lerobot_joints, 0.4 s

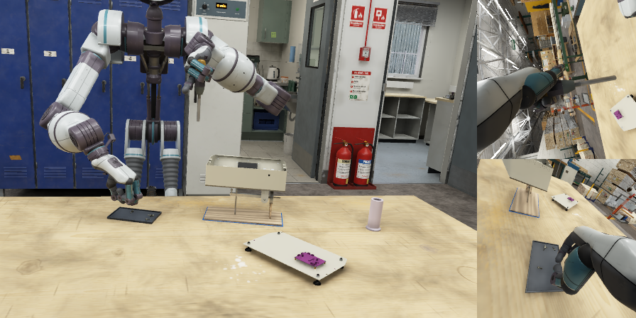R joints 56 20 -35 73 58 -67 -25, 799 -72 43, -10 8 -99, 65 76 0, 0, tips 24 45 133, 27 72 135, 9 54 93. L joints 70 41 -47 118 8 -75 -13, 803 199 444, 70 58 -42, -67 73 -11, 0, tips 85 -118 98, 31 -45 89, 7 -49 79. Torso joints 518. Base. Camera 2123 27 532, -95 19 -24, 18 98 6
{"right_j1.pos": 56.3, "right_j2.pos": 20.3, "right_j3.pos": -35.1, "right_j4.pos": 73.1, "right_j5.pos": 58.0, "right_j6.pos": -66.6, "right_j7.pos": -25.5, "right_grip.pos": 0, "right_thumb_x.pos": 24.2, "right_thumb_y.pos": 44.5, "right_thumb_z.pos": 132.9, "right_index_x.pos": 27.1, "right_index_y.pos": 72.2, "right_index_z.pos": 135.4, "right_middle_x.pos": 8.9, "right_middle_y.pos": 53.9, "right_middle_z.pos": 92.7, "left_j1.pos": 70.3, "left_j2.pos": 40.5, "left_j3.pos": -46.7, "left_j4.pos": 118.0, "left_j5.pos": 8.1, "left_j6.pos": -74.9, "left_j7.pos": -12.8, "left_grip.pos": 0, "left_thumb_x.pos": 84.8, "left_thumb_y.pos": -117.8, "left_thumb_z.pos": 97.9, "left_index_x.pos": 31.0, "left_index_y.pos": -44.9, "left_index_z.pos": 88.7, "left_middle_x.pos": 7.2, "left_middle_y.pos": -49.0, "left_middle_z.pos": 79.4, "t1.pos": 517.8, "forward.pos": 0.0, "left.pos": 0.0, "turn_left.pos": 0.0}

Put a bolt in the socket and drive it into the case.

{"right_j1.pos": 49.4, "right_j2.pos": 20.4, "right_j3.pos": -34.5, "right_j4.pos": 81.9, "right_j5.pos": 42.3, "right_j6.pos": -62.1, "right_j7.pos": -3.7, "right_grip.pos": 0, "right_thumb_x.pos": 24.3, "right_thumb_y.pos": 44.0, "right_thumb_z.pos": 132.9, "right_index_x.pos": 27.1, "right_index_y.pos": 72.7, "right_index_z.pos": 135.4, "right_middle_x.pos": 8.9, "right_middle_y.pos": 53.9, "right_middle_z.pos": 92.8, "left_j1.pos": 68.8, "left_j2.pos": 43.7, "left_j3.pos": -48.7, "left_j4.pos": 111.4, "left_j5.pos": 16.5, "left_j6.pos": -53.6, "left_j7.pos": -19.3, "left_grip.pos": 0, "left_thumb_x.pos": 83.1, "left_thumb_y.pos": -117.4, "left_thumb_z.pos": 99.1, "left_index_x.pos": 31.0, "left_index_y.pos": -45.6, "left_index_z.pos": 84.5, "left_middle_x.pos": 7.4, "left_middle_y.pos": -51.5, "left_middle_z.pos": 74.6, "t1.pos": 516.9, "forward.pos": 0.0, "left.pos": 0.0, "turn_left.pos": 0.0}
